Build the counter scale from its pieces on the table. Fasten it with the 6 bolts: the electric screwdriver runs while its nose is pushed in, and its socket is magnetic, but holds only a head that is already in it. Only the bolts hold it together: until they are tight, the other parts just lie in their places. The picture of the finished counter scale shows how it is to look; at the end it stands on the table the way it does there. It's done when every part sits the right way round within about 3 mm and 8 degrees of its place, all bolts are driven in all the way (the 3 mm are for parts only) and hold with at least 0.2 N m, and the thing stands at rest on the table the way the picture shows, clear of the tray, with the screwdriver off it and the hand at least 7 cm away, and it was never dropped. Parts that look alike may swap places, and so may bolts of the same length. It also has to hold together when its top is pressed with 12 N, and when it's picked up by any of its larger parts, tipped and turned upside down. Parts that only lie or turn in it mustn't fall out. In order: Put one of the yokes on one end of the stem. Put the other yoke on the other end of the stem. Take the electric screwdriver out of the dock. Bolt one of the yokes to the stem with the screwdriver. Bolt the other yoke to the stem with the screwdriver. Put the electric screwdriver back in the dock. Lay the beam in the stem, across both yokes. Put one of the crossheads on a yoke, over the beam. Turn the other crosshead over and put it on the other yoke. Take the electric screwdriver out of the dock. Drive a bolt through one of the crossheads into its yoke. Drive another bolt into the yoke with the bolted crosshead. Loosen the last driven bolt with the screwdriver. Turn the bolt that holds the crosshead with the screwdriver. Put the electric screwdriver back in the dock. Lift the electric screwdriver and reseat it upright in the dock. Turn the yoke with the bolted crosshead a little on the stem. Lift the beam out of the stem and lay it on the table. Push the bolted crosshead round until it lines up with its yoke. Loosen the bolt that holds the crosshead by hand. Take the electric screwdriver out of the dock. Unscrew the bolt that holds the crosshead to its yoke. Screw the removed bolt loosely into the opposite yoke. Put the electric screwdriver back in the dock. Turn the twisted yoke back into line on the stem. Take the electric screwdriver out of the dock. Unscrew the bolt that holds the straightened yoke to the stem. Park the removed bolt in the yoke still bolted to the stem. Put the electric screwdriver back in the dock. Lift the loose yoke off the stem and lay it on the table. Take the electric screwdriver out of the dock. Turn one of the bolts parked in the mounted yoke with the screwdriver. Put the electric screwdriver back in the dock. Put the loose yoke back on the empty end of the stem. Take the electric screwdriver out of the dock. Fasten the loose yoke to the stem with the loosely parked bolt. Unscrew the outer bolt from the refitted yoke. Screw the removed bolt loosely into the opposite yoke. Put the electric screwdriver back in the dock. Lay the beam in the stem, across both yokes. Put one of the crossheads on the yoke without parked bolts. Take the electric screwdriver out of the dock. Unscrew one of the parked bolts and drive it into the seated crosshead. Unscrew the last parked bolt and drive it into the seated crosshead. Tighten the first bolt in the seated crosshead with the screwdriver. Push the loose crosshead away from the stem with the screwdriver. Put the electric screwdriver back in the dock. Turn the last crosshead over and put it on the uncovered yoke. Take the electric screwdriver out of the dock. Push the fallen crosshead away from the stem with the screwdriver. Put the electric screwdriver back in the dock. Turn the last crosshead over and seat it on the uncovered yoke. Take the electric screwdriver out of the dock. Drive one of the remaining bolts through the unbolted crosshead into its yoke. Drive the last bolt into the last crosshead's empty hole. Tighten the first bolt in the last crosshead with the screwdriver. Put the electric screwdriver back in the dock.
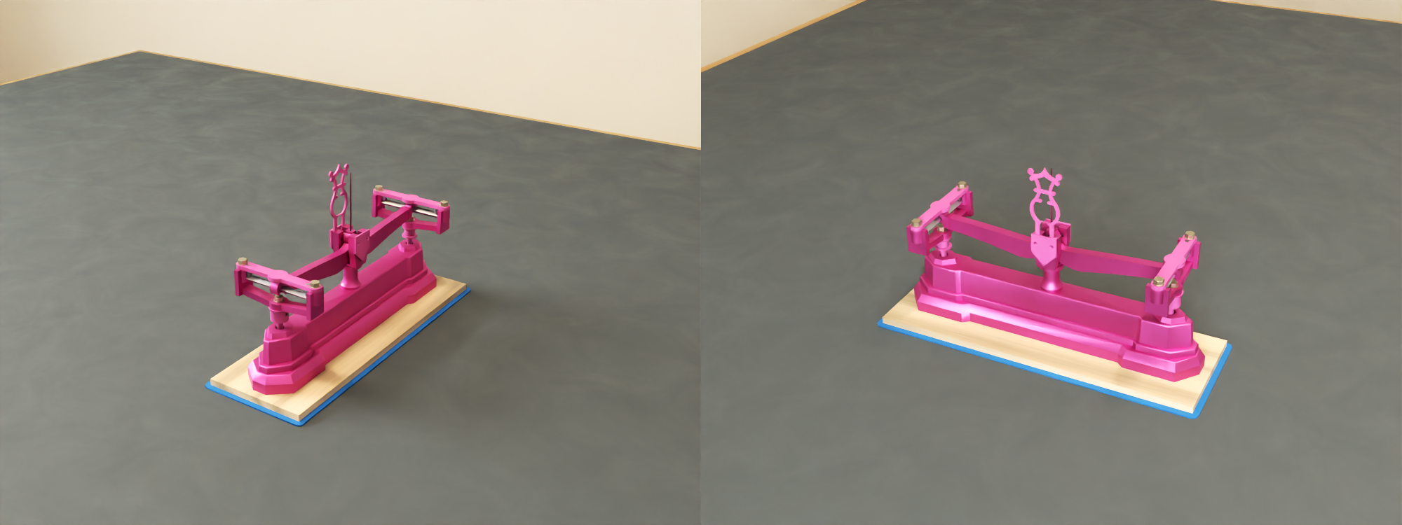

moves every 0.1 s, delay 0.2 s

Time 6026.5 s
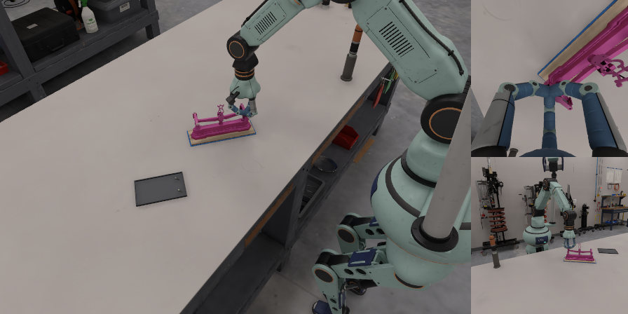C546 R505694478504600497448505585000t500494632i505502632m496503631e557572446

hold
hold
hold
hold
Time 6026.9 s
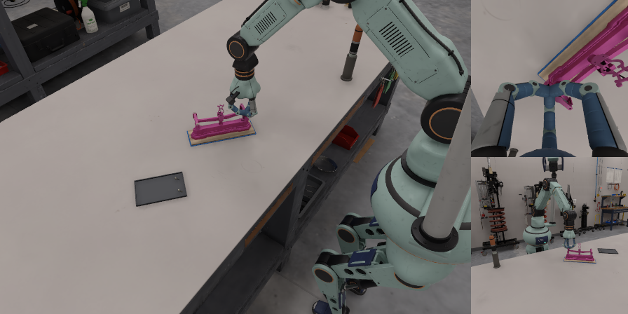C546 R505694478504600497448505585000t500494632i505502632m496503631e557572446

hold
hold
hold
hold
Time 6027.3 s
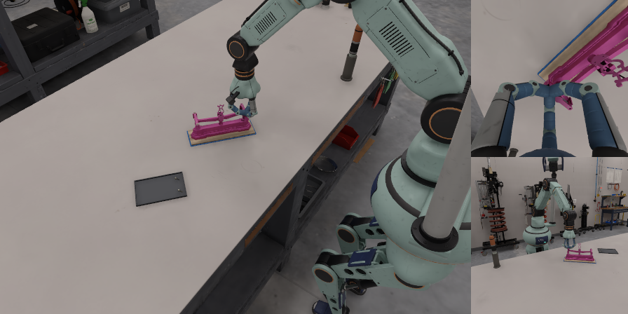C546 R505694478504600497448505585000t500494632i505502632m496503631e557572446

hold
hold
hold
hold
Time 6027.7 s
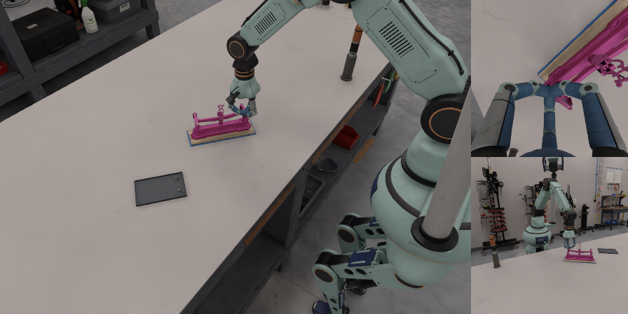C546 R505694478504600497448505585000t500494632i505502632m496503631e557572446

hold
hold
hold
hold
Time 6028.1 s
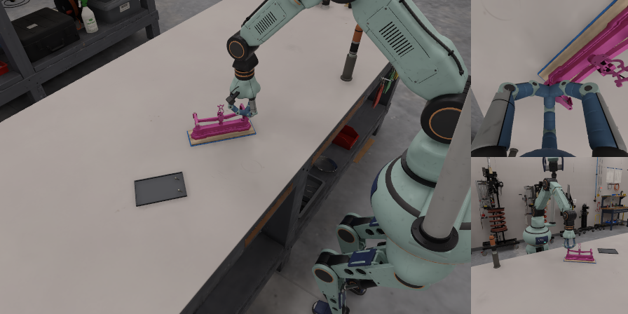C546 R505694478504600497448505585000t500494632i505502632m496503631e557572446

hold
hold
hold
hold
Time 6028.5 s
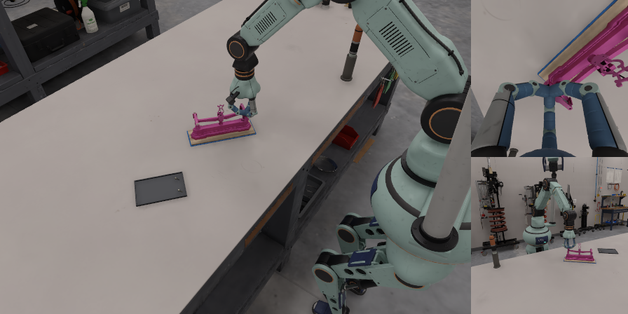C546 R505694478504600497448505585000t500494632i505502632m496503631e557572446

hold
hold
hold
hold
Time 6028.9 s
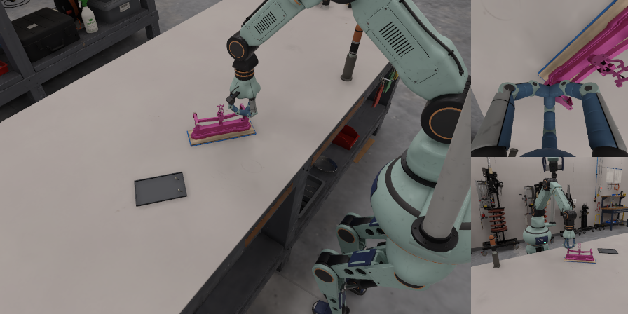C546 R505694478504600497448505585000t500494632i505502632m496503631e557572446

hold
hold
hold
hold
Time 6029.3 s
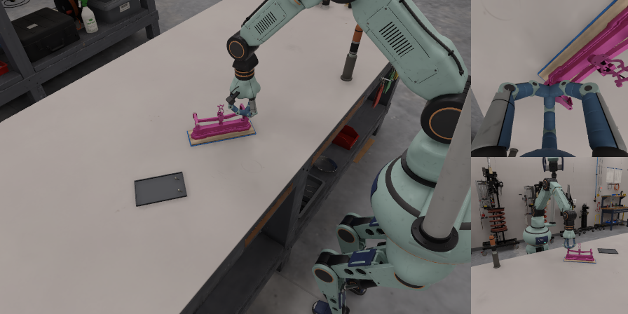C546 R505694478504600497448505585000t500494632i505502632m496503631e557572446

hold
hold
hold
hold
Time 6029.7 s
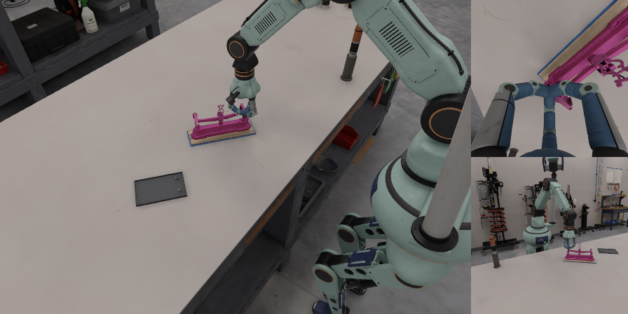C546 R505694478504600497448505585000t500494632i505502632m496503631e557572446

hold
hold
hold
hold
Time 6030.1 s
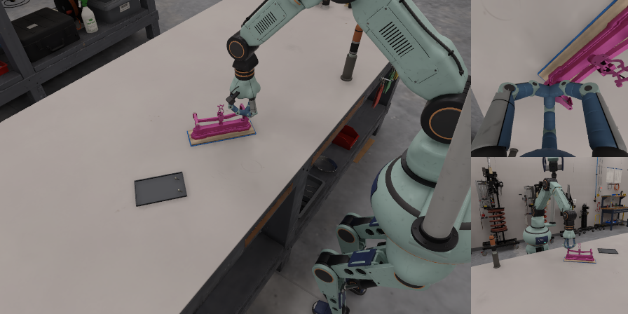C546 R505694478504600497448505585000t500494632i505502632m496503631e557572446

hold
R499499500
R499497500
R500494500
